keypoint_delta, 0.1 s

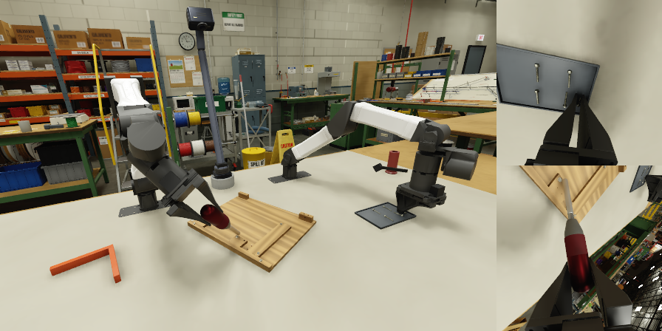R -88 256 423, 70 68 -21, 70 -59 40, 35. L 463 386 631, 0 100 1, 93 -1 37, 9. Camera 1161, -2 33 94, 100 5 0

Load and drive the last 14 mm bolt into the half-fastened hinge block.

R500500500507494504493506496 L500500500500500500500500500
